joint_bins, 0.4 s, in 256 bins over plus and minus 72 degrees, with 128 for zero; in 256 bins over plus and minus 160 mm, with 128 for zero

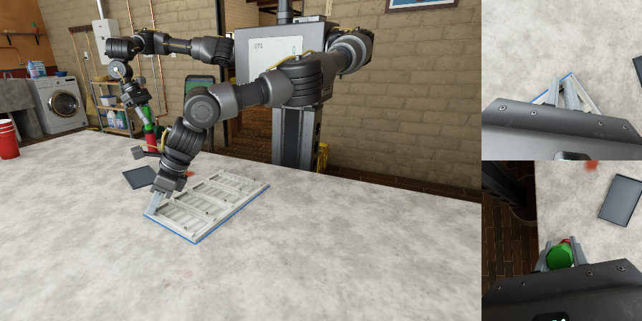R joints 120 71 -124 110 -70 32 27, 407 -409 144, -11 44 -89, 97 24 0, 31. L joints 81 -1 -93 46 -51 -3 84, 712 -38 33, 33 -39 -86, -77 -64 -1, 11. Torso joints 654. Base. Camera 1031 457 388, -75 -52 -40, -56 83 -3

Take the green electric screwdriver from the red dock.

140 127 126 129 122 134 130 0 129 129 129 131 127 127 129 26 126 128 128 128
